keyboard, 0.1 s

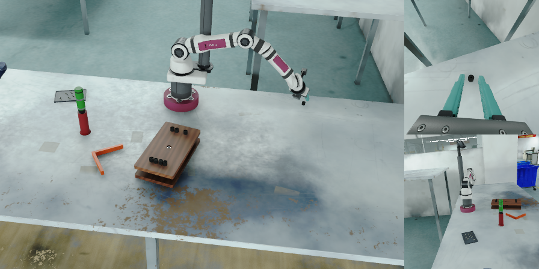R 539 1139 1774, 40 71 58, 82 0 -57, 30. Camera 1191, 2 62 79, 100 -4 0

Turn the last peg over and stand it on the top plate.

> f1 w1
